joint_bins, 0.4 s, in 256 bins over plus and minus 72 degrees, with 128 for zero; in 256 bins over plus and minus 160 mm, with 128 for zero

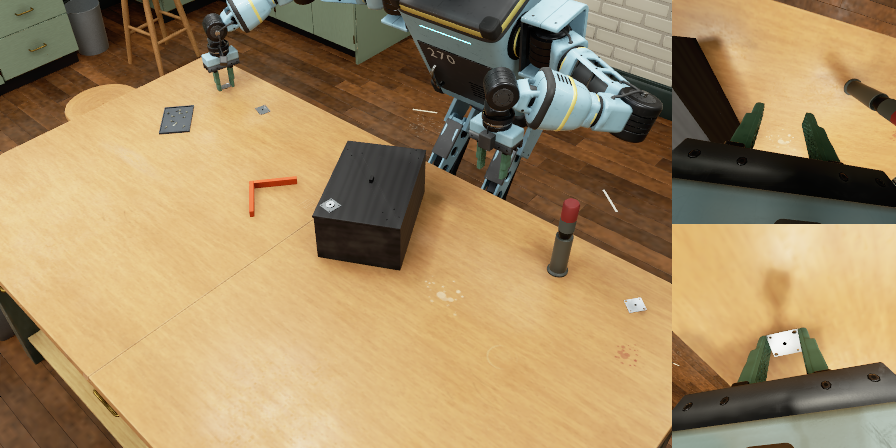R joints 105 80 -98 55 -79 70 -102, 401 -732 12, 0 0 -100, 97 -25 0, 36. L joints 112 68 -66 116 -85 106 -131, 436 351 218, 0 0 -100, 0 100 0, 50. Torso joints 373. Base. Camera 1552 1035 1210, -50 -55 -67, -70 71 -6

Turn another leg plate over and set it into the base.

129 129 129 129 127 129 129 0 127 128 129 127 130 127 134 116 128 128 128 128
